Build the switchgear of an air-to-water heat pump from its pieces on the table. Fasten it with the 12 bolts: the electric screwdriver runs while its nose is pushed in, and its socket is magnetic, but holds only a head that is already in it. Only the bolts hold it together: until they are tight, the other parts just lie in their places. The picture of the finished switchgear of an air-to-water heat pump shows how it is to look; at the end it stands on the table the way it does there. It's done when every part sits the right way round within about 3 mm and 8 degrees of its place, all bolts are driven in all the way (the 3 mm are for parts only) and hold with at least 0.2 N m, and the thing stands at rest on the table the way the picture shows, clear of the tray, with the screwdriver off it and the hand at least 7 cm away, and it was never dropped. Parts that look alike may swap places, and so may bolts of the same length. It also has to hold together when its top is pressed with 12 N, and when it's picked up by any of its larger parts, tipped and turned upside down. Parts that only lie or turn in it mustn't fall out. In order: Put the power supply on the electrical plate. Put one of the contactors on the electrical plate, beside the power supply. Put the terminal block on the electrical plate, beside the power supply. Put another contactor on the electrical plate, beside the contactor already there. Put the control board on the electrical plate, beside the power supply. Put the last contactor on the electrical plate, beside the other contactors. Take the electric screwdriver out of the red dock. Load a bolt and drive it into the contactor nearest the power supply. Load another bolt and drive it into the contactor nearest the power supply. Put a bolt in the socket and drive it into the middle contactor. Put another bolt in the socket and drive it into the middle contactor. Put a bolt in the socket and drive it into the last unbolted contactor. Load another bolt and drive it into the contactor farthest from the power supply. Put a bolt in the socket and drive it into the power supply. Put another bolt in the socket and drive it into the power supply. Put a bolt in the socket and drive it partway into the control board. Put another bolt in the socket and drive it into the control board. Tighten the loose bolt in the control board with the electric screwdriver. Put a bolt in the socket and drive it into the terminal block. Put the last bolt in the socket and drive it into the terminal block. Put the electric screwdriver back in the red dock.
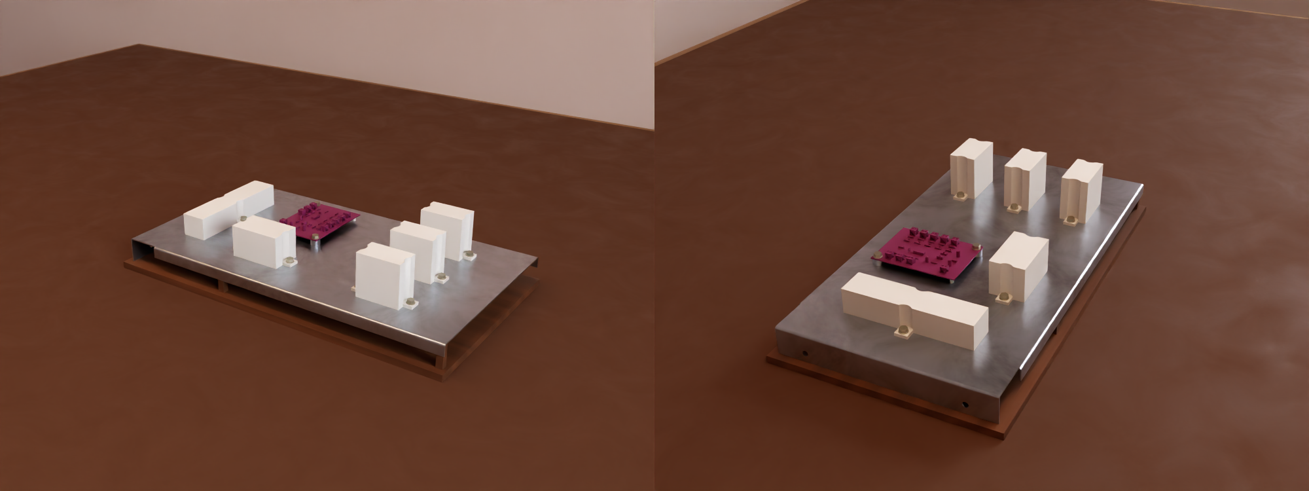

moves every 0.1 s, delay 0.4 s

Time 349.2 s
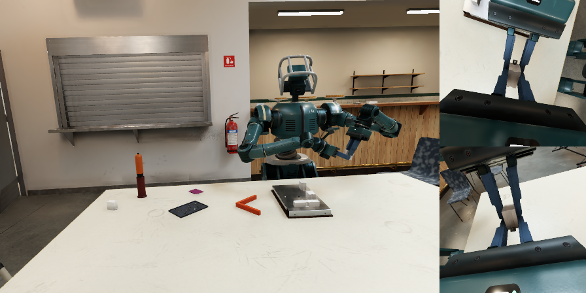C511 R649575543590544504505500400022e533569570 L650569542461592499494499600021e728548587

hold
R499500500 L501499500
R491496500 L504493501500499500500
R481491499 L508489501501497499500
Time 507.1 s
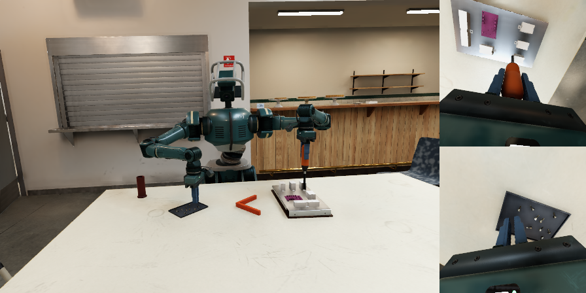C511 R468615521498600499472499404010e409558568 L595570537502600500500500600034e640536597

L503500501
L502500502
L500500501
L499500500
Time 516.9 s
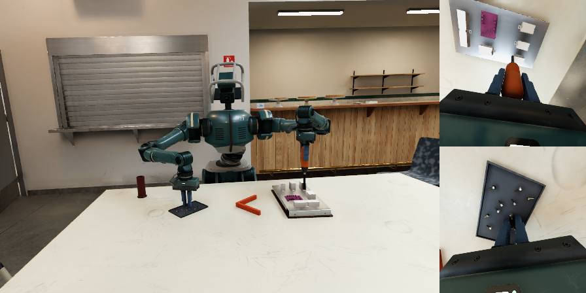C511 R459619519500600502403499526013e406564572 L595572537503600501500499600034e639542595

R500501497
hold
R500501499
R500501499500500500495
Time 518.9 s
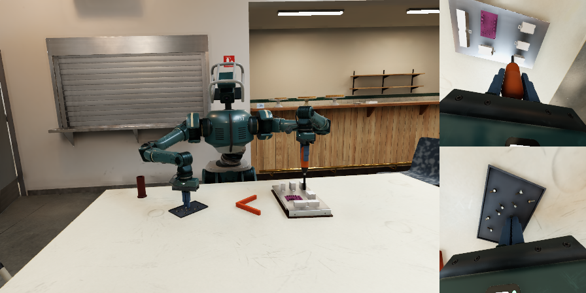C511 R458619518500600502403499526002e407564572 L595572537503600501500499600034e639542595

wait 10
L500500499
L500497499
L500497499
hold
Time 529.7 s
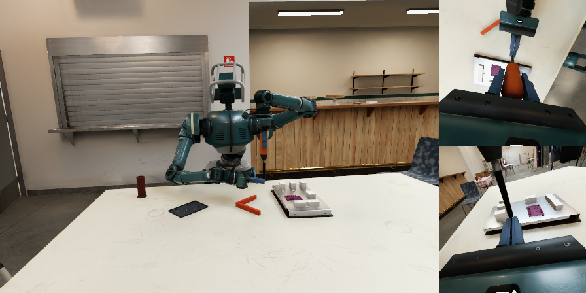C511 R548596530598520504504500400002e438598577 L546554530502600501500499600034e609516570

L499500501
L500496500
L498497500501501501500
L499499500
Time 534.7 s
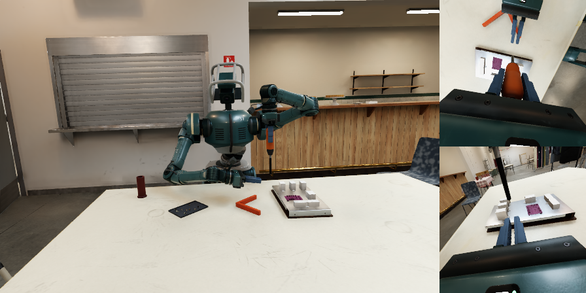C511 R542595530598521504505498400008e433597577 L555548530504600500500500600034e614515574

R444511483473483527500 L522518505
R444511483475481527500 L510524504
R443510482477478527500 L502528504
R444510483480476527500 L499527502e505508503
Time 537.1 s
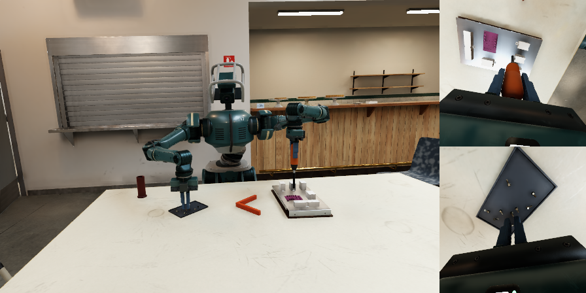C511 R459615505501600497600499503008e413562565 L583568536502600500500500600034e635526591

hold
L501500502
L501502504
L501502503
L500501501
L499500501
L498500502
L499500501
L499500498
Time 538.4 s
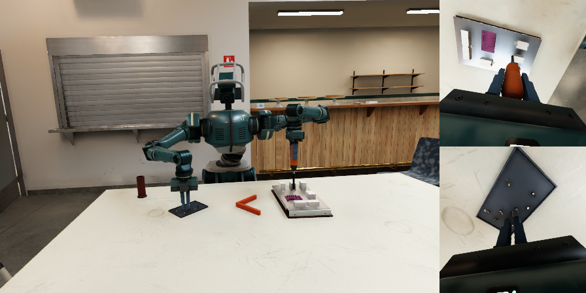C511 R459615505501600497600499503008e413562565 L583570537502600500500500600034e635526592

L501498502
L499499503
L498499502
L497500501
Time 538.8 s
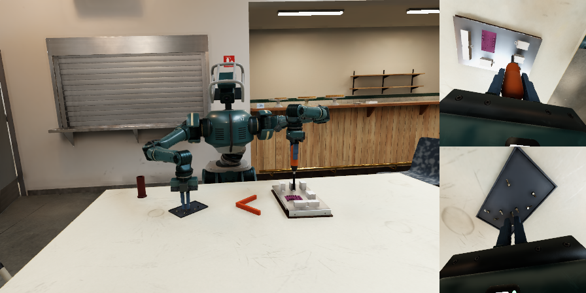C511 R459615505501600497600499503008e413562565 L583570537502600501500499600034e635527591

L498500499
L500500499
L501501499
L501502500
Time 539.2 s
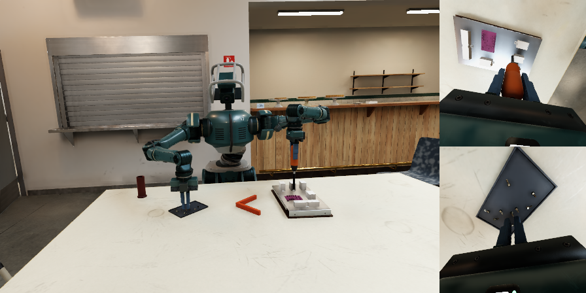C511 R459615505501600497600499503008e413562565 L583570538502600500500500600034e636527592

hold
hold
hold
hold
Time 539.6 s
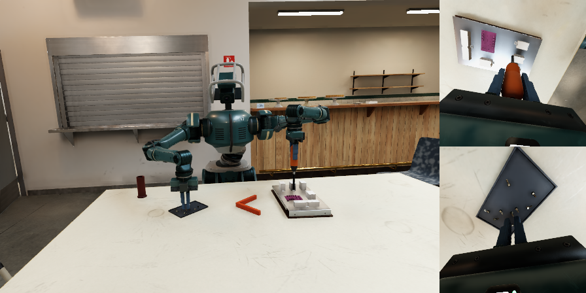C511 R459615505501600497600499503008e413562565 L583570537502600500500500600034e636527592

Le499537490
hold
hold
hold
hold
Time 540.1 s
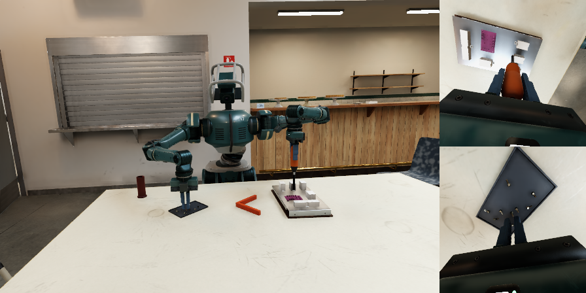C511 R459615505501600497600499503008e413562565 L583571537502600500500500600034e636527592

hold
hold
hold
hold
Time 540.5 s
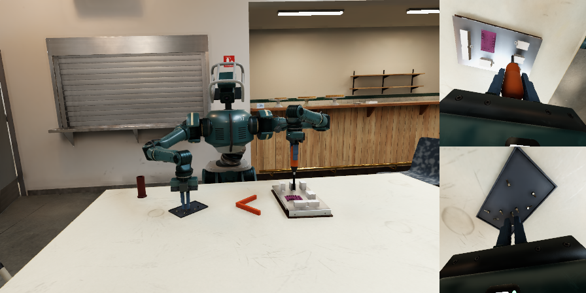C511 R459615505501600497600499503008e413561565 L583571537502600500500500600034e636536589

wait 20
R500502500500502500500 L500501500
R500507499500508500500 L500503500
R501510498501509500500 L500505500
R501511498501505500500 L500508500
R500508499500502500500 L500508500
R500504500
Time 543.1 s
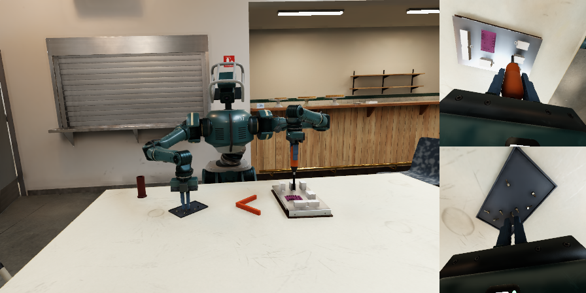C511 R459615505501600497600499501008e413561565 L583571537502600500500500600034e636536589

hold
hold
R500501500500500500503
R500501500500500500503
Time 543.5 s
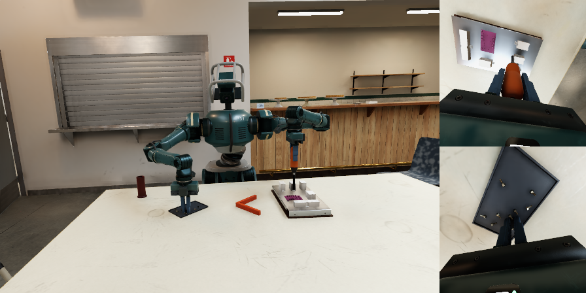C511 R459619505501600498600499493008e415563565 L583572537502600500500500600034e636537589

R500501500500500500496
hold
hold
R500501501
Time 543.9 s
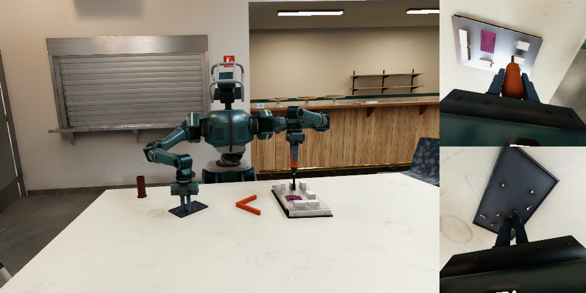C511 R459619505501600498600499493011e415563565 L583572537502600500500500600034e636537589

R500501503
R500502504
R500503504
hold
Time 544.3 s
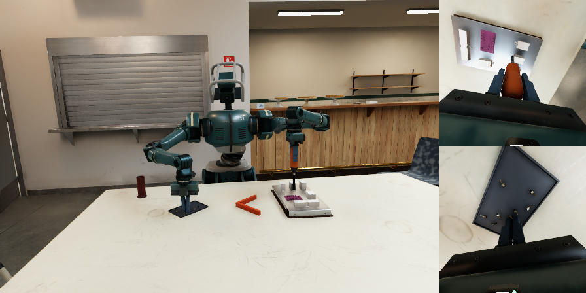C511 R459619505501600498600499493004e414563565 L583572537502600500500500600034e636537589

hold
R500503501501500500495
hold
hold
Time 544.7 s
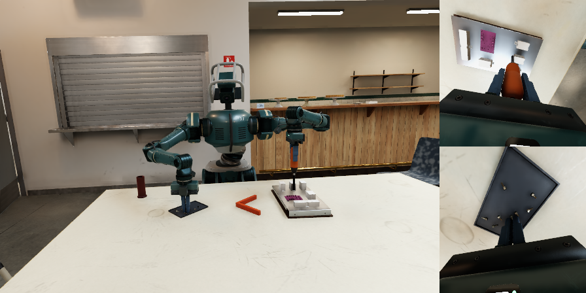C511 R459619506501600497600499493004e413563566 L583572537502600500500500600034e636537589

hold
hold
hold
hold
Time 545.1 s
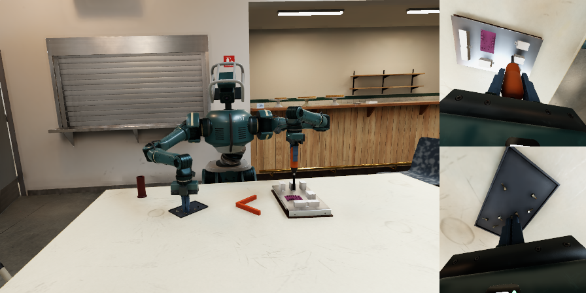C511 R459619506501600498600499493002e413563566 L583572537502600500500500600034e636537589

hold
hold
hold
hold
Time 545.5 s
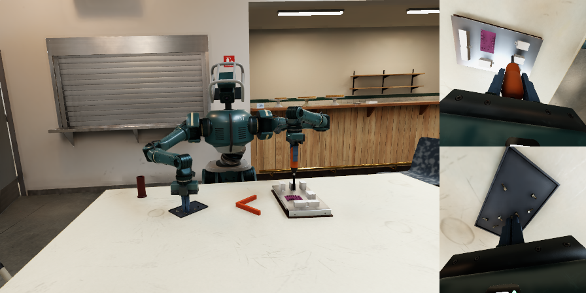C511 R459619506501600498600499493002e413563566 L583572537502600500500500600034e636537589

L500504500
hold
hold
hold
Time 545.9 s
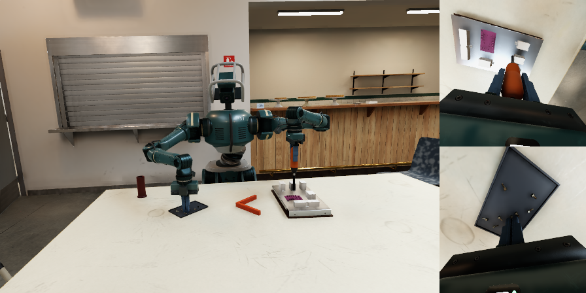C511 R459619506501600498600499493002e413563566 L583572537502600500499500600034e636537590

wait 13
L500502500
L500498500
L500497500
hold
hold
hold
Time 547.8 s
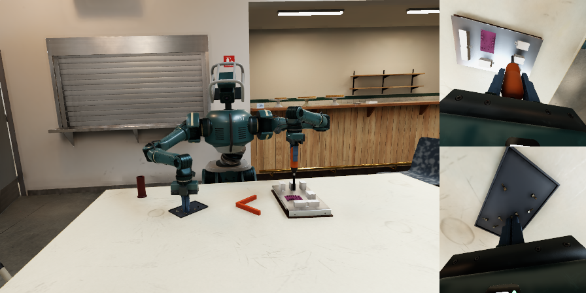C511 R459619506501600498600499493002e413563566 L583572537502600500500500600034e636537590

hold
hold
hold
hold
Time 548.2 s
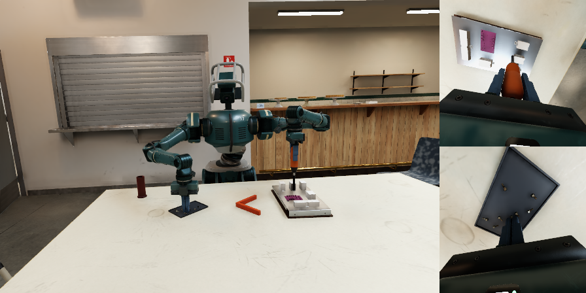C511 R459619506501600498600499493002e413563566 L583572537502600500500500600034e636537590

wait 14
R500499500
R500493500
R500482499
R502473500
R511471508500505495500
R522472518501511489500
R531479527503516485500
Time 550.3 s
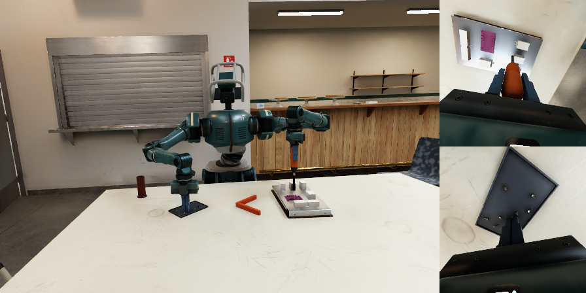C511 R459617506501600498600499493002e413563566 L583572537502600500500500600034e636537590

R538486531504519482500
R539490532506520481500
R539490533507520480500 L500498500
R541489531508519480500 L500496500
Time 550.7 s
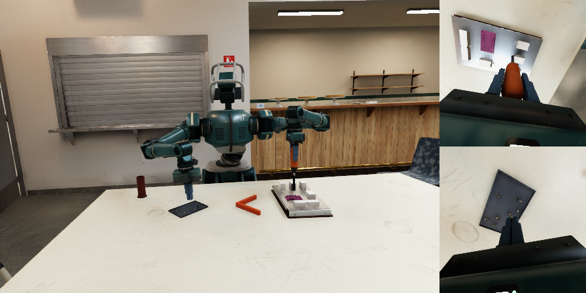C511 R465605511511599498598489483002e411560567 L583572537502600500500500600034e636537590

R544488530510519479500 L500493500
R547489526512519478500 L499488500
R549491521514519477500 L499484499
R552493513518519476500 L499476499
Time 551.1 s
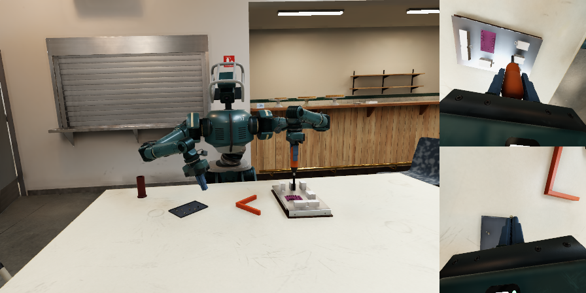C511 R482600525537593499582467454002e407564572 L583572537502600500500500600034e636537590

R554495507521520474500 L498468499e495479497
R556497499523518474500 L484467497e488468492
R557498492524516473500 L468470493e479462485
R554500486524514475500 L457476491
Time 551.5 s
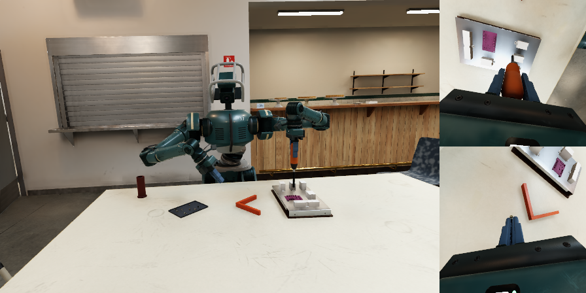C511 R502596536565576502553457427002e406571576 L583566537502600501500499600034e635535589

R552501485524512476500 L452479491e467475475
R545502488520508481500 L450481492500500500500e464473478
R537503491515505486500 L450481492e462472481
R528503495509503491500 L457485493
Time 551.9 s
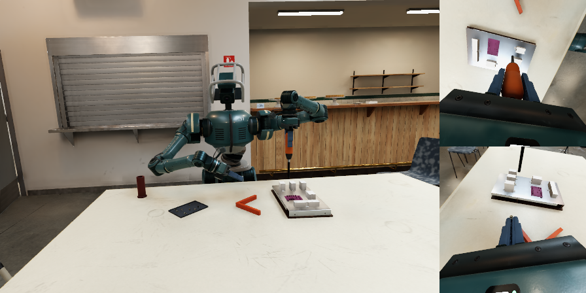C511 R526594535588546504518474405002e416584576 L574554535502600501500499600034e630524585

R523504499504501496500 L465492495
R514503500501500499500 L479503497
L490512498
L498511499
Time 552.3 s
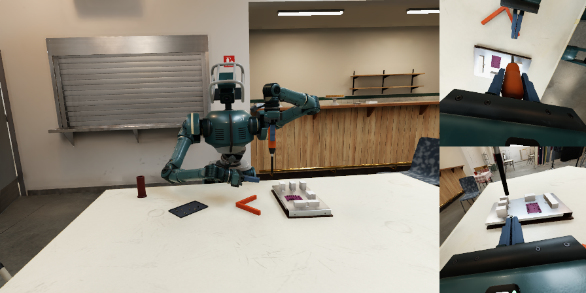C511 R544595530598522504505498400002e432595576 L553546531502600501500499600034e615513575

hold
R500500501
hold
hold
